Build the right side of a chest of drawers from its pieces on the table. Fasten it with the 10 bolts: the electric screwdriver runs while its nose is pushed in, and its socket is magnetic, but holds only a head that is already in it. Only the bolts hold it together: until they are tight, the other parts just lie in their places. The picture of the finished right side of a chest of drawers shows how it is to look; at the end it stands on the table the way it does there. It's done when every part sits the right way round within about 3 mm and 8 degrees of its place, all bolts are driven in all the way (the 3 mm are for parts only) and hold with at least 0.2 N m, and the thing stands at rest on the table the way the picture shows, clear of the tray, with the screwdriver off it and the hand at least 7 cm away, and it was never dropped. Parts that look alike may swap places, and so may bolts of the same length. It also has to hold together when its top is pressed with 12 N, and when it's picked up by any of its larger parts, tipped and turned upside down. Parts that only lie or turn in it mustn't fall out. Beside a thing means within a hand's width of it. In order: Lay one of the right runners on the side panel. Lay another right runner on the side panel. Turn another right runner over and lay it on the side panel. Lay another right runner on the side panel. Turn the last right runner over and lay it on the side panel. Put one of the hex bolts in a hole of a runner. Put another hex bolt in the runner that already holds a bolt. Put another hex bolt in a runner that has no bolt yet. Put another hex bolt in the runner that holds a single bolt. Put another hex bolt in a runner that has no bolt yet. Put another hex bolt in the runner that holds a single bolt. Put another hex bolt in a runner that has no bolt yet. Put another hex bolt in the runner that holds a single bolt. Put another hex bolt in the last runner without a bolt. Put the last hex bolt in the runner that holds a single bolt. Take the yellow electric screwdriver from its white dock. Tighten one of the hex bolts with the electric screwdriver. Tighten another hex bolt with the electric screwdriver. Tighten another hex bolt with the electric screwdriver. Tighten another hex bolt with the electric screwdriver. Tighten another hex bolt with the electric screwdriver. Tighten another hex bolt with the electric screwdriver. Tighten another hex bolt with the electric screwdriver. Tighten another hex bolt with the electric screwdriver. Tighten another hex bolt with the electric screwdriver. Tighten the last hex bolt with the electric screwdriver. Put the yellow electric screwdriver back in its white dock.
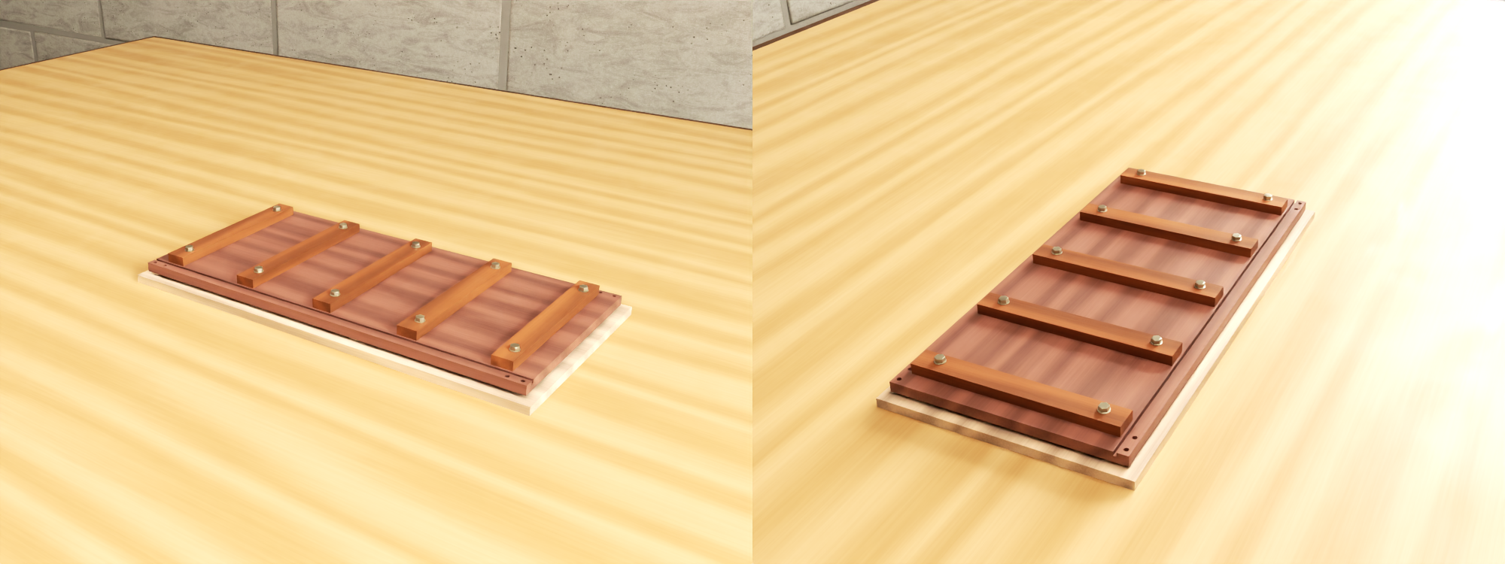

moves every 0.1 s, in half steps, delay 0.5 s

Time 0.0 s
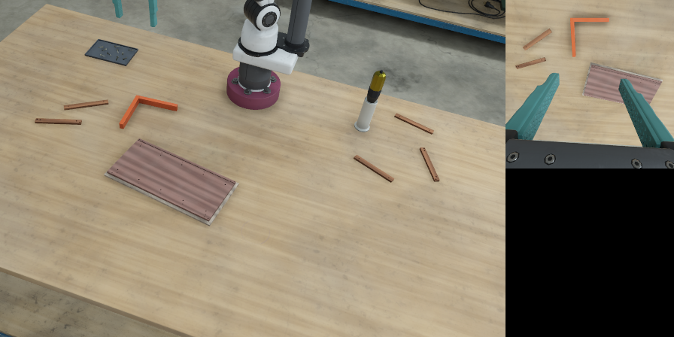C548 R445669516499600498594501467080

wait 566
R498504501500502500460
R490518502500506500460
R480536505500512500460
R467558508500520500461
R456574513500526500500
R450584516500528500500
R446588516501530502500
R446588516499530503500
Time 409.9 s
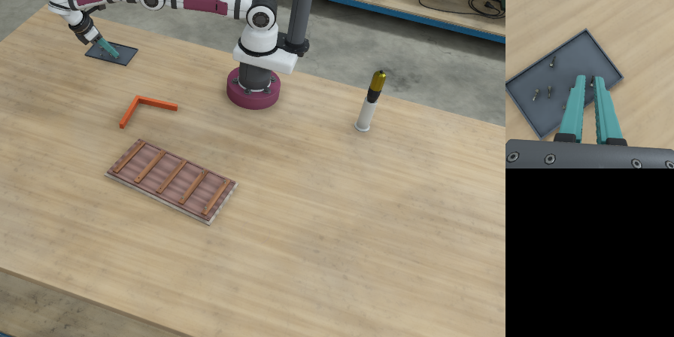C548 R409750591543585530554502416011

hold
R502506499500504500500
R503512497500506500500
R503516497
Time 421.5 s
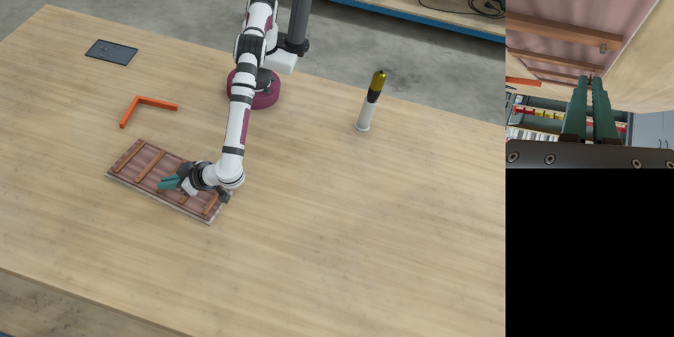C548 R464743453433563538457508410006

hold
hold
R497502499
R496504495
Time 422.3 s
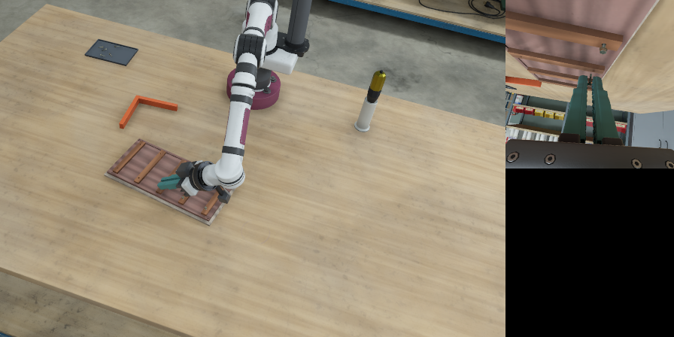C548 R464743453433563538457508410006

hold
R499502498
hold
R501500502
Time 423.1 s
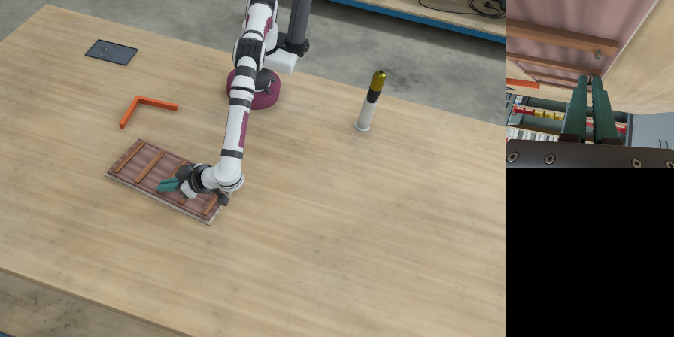C548 R463745453433563538457509410006

hold
hold
hold
hold
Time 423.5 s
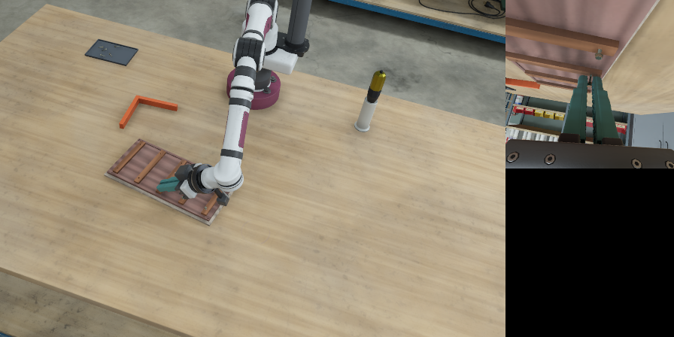C548 R463745453433564538457509410006

hold
hold
hold
hold
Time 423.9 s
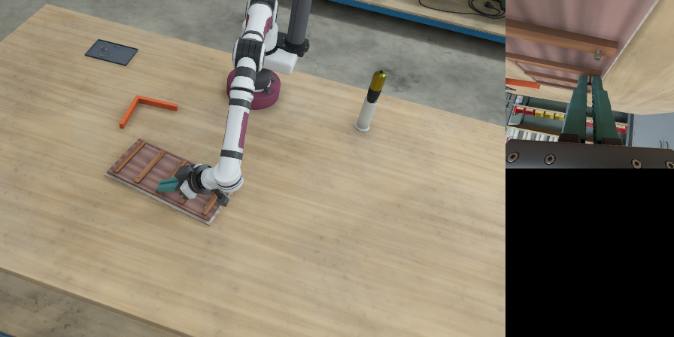C548 R463745453433563538457509410006

hold
hold
hold
hold
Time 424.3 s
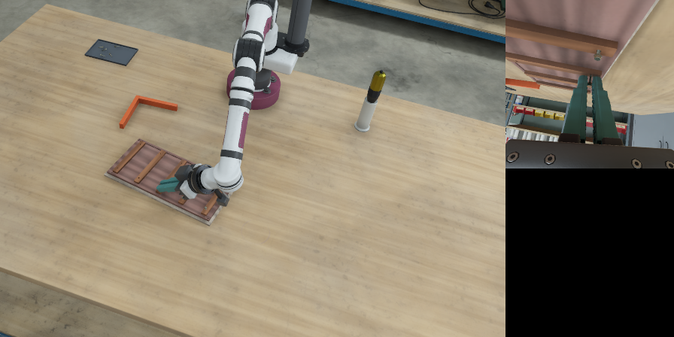C548 R463745453433563538457509410006

hold
hold
hold
hold
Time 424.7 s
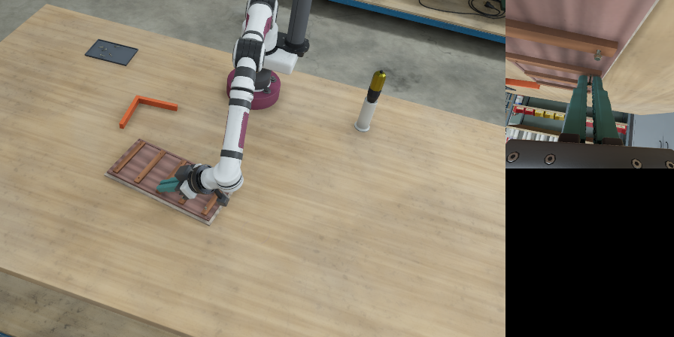C548 R463745453433563538457509410006

hold
hold
hold
hold
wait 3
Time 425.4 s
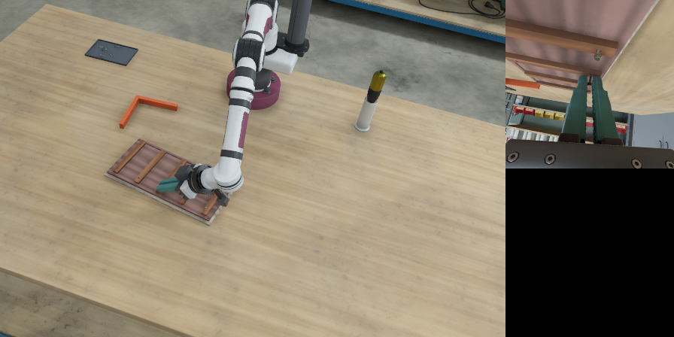C548 R463745453433563538457509410006

hold
hold
hold
hold
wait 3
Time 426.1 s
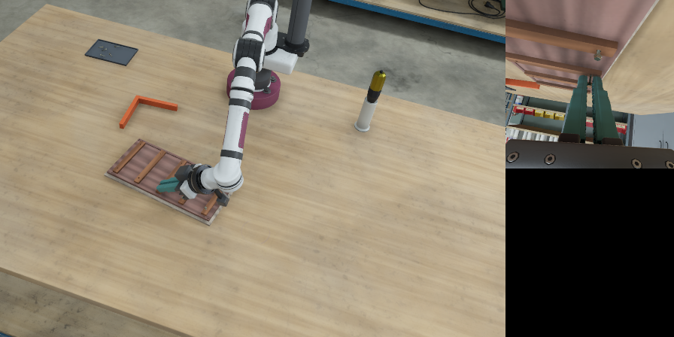C548 R463745453433563538457509410006

hold
hold
hold
hold
hold
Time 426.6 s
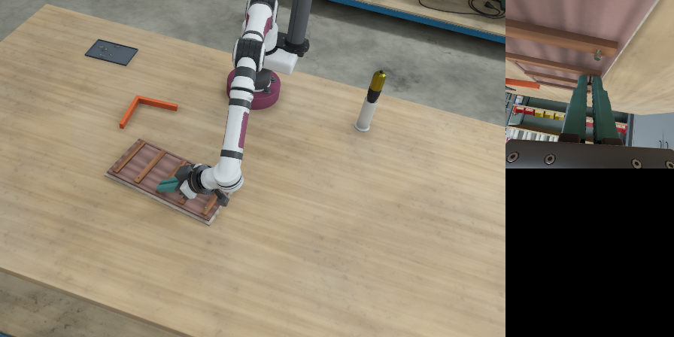C548 R463745453433563538457509410006

hold
hold
hold
hold
hold
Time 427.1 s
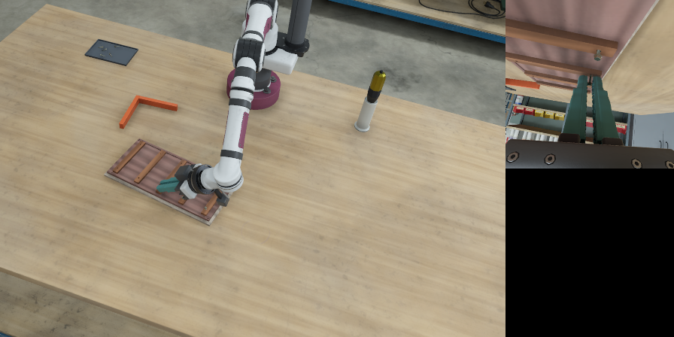C548 R463745453433563538457509410006

hold
hold
hold
hold
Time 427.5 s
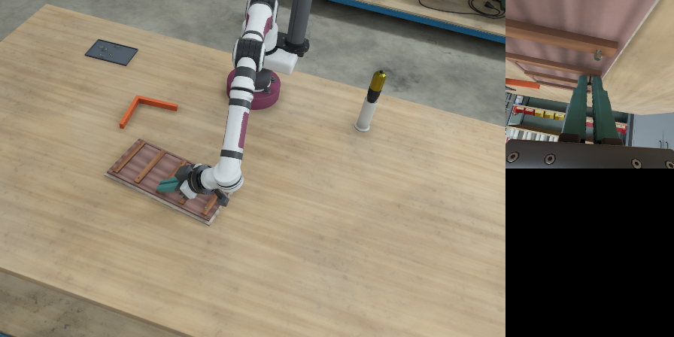C548 R463745453433563538457509410006

hold
hold
hold
hold
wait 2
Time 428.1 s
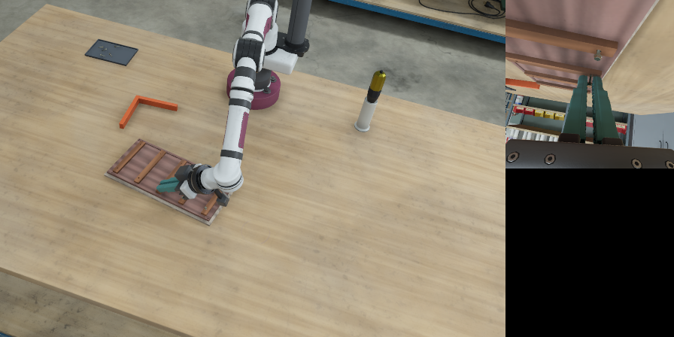C548 R463745453433563538457509410006

hold
hold
hold
hold
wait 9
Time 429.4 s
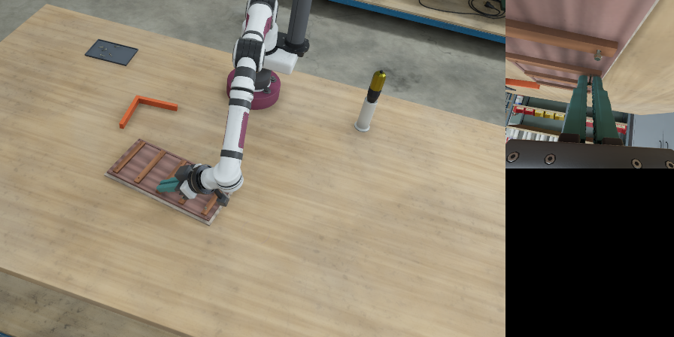C548 R463745453433563538457509410006

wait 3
R500502500
R502502499500500500514
R502502499500500500508
hold
hold
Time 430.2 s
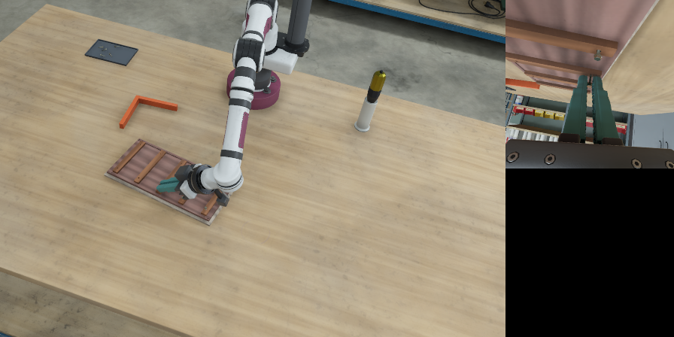C548 R463745453433563538457509410006

hold
hold
hold
R500500500500500500504
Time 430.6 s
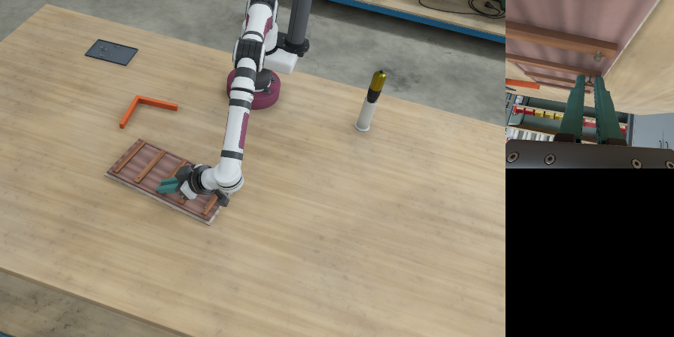C548 R464745453433563538457509410020

R499498503499502498500
R496482506498510495500
R490466513495520489497
R474466540490532483507
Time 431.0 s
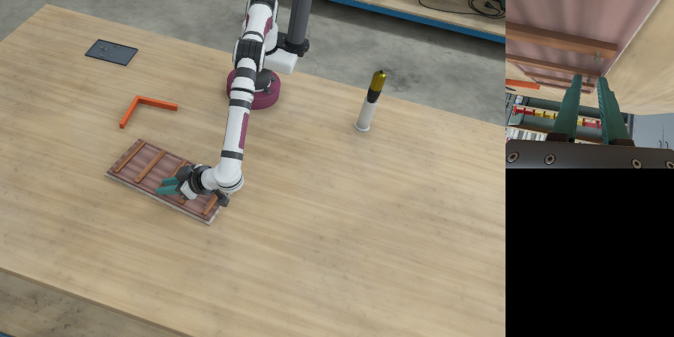C548 R464745453433563538457509410018

R459476569488540479500
R451484586486544478500
R450488590484546479500
R452490594482548480500
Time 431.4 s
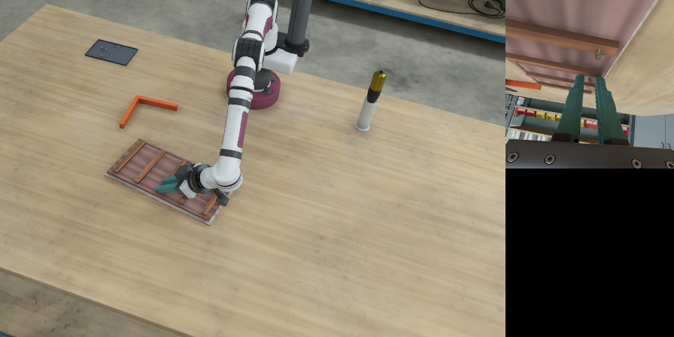C548 R463743454436566540453509412011

R455492595481546482500
R454496593478546486500
R454496593476546486500
R454494593477546488500
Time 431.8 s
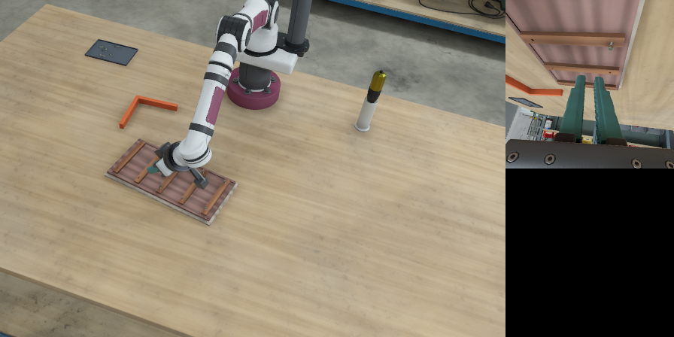C548 R455738468460578548432509427011

R453492596478544490500
R455492595477544493500
R455494595476546495500
R454498593475546498500
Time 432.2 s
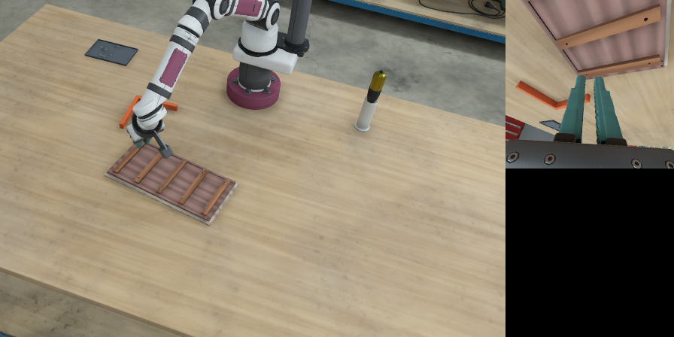C548 R447738487485589544413509452011

R454500593474544501500
R455500595475544503500
R455498595476544504500
R453498596476546506500
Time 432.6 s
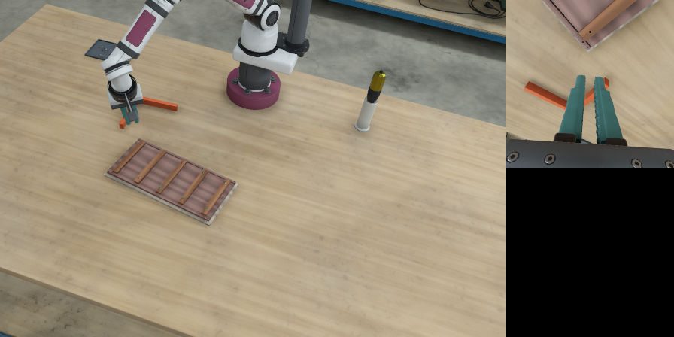C548 R438737507503596529402509480011

R454500597475546509500
R456504598476546511500
R459506599477546512500
R457506600481548515500
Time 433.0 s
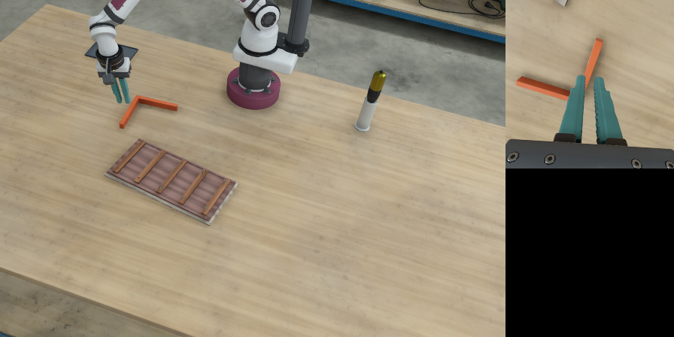C548 R429737526509599507401509511011

R455508599481548517500
R454512602482548519500
R454516604483548521500
R456516603484548523500
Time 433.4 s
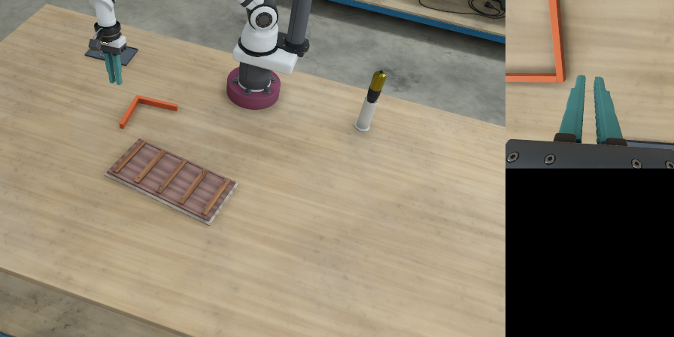C548 R421737545502599486409508541011

R456514603487548525500
R455512601490548526500
R455514599490548526500
R456518597493548527500
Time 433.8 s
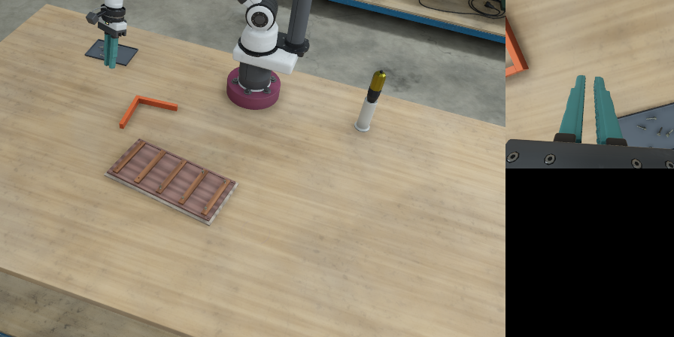C548 R412739565484595474428507569011

R459520590496546526500
R473528562499532518500
R486534533500518509500
R494524511
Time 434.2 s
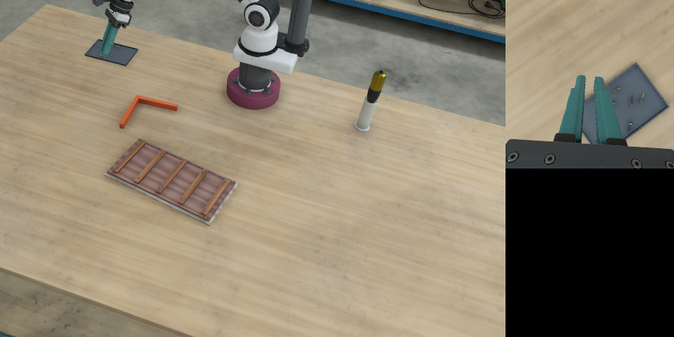C548 R402742585459587474454505589011

R497510503501502502500
hold
hold
hold
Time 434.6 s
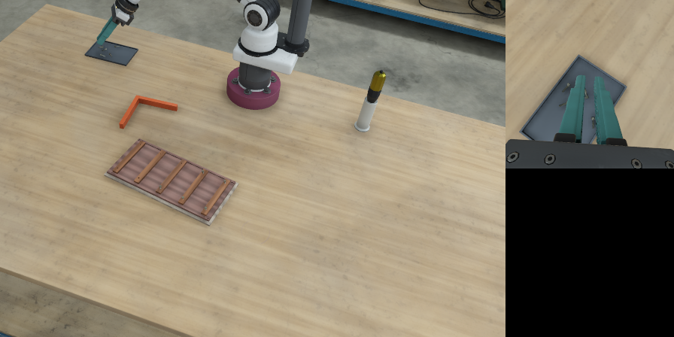C548 R395748600441579484479504598011

hold
hold
hold
hold
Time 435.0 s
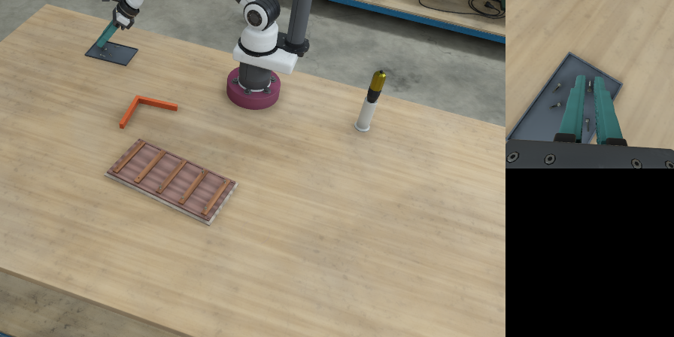C548 R395750601440578485481503598011

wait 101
R503504501
R507514506500502500500
R509516509
R505510506500502500500
hold
hold
R500502500
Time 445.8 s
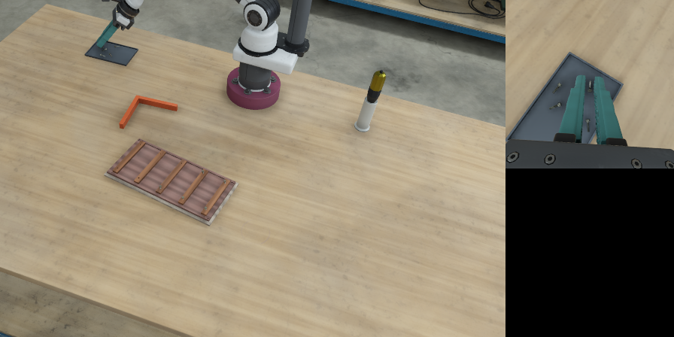C548 R395751602440578486481503598011

R500504500
R500504500500500500489
hold
R500502500
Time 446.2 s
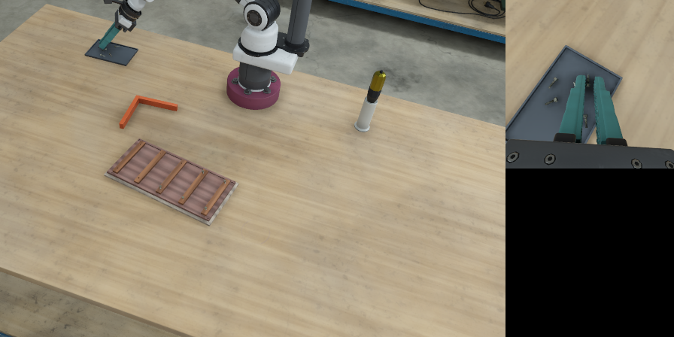C548 R396752602440578486482503598011

hold
hold
hold
hold
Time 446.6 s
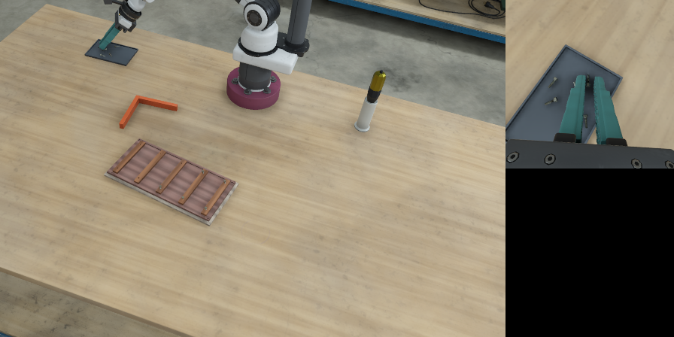C548 R396753602439578486482503598006

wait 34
R500500500
R501486497503496497500
R505468491503492492500
R519462465506486484500
R539468435506482480500
R549476414510480478500
R552482406510478478500
R553482402509478476500
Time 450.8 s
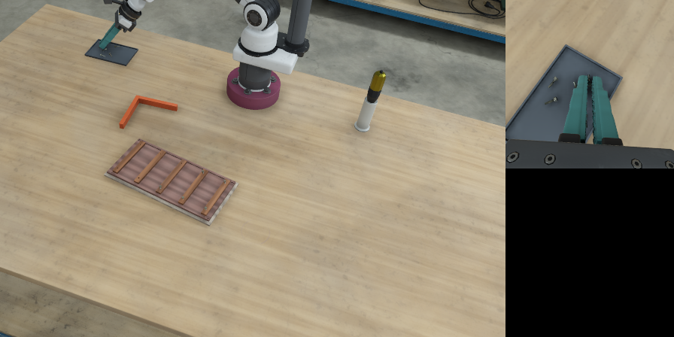C548 R396751602441579486480502598006

R553482402509478476500
R553482404512478477500
R552484406513476479500
R553484408514476478500
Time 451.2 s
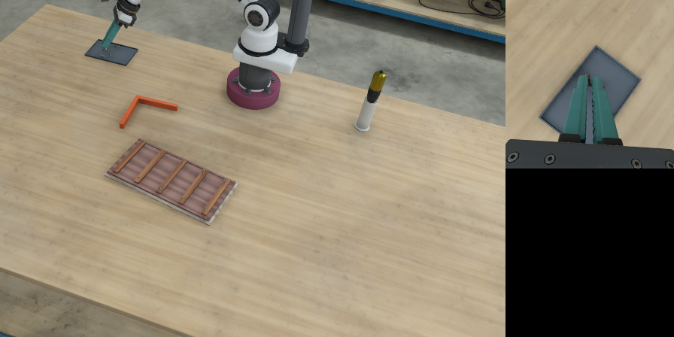C548 R404744589454587485469500595006

R556486409514476478500
R556488409515478480500
R555490407518478481500
R554490406518476481500
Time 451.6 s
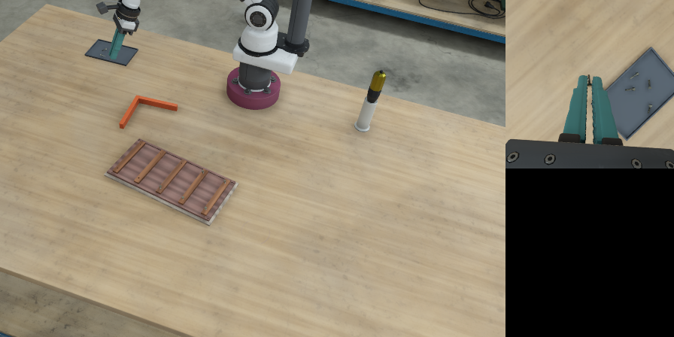C548 R415740569470595487454497589006

R556490405518474481500
R556492405518474481500
R553496404520476482500
R554498406521476484500
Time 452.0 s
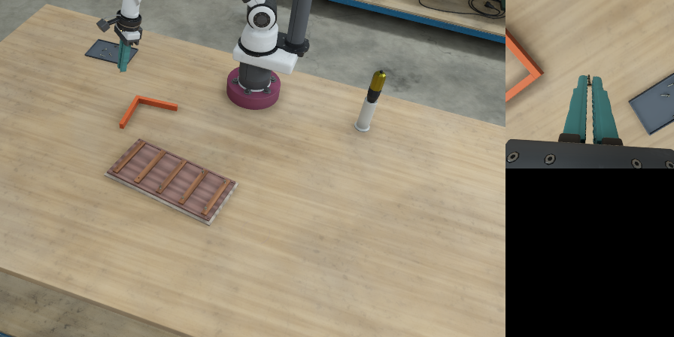C548 R426737551485599495440494580006

R557498407522474486500
R558500410522474486500
R558502415525472487500
R559504417526472489500
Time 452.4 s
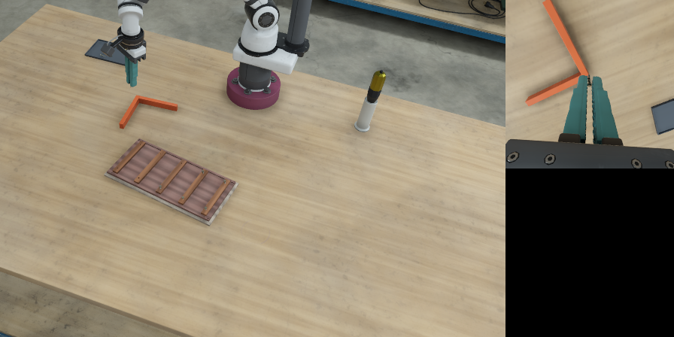C548 R439735530498599511425491565006

R559506417527472488500
R561510416528470490500
R564512417529470491500
R565514416530470493500
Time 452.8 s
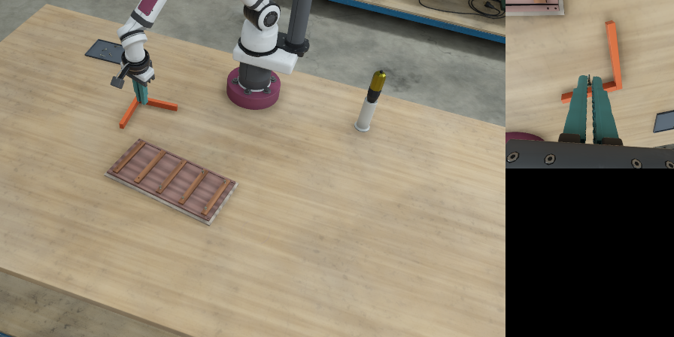C548 R450734512502596529413488547006

R564518417528470494500
R564520419529470496500
R563522426527472497500
R544530447519480498500
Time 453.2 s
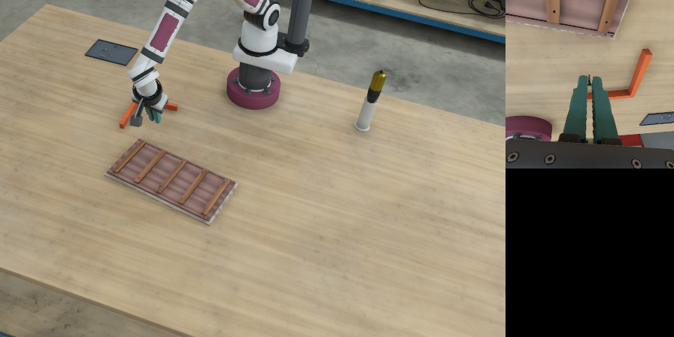C548 R460735498501589546405486528006

R524536472509488500500
R510526489
R503512497
R500502500499500498500
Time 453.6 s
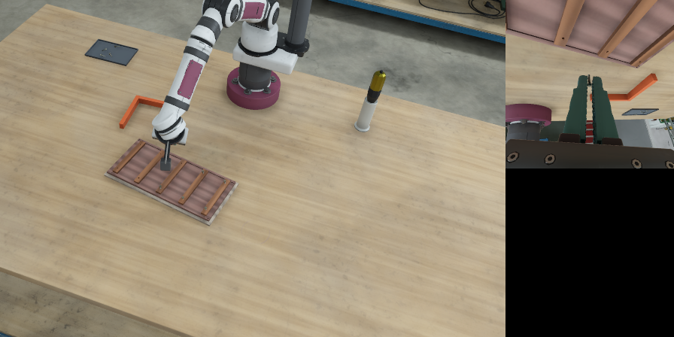C548 R472737481491577564401485504006

R500500500
hold
hold
hold
